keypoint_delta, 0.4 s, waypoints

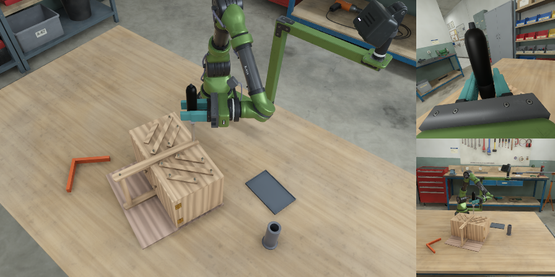R -67 671 684, -100 0 -2, -2 0 100, 34. Camera 1745, 0 76 65, 100 0 0

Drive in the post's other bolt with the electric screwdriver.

R499503500499500534501500466
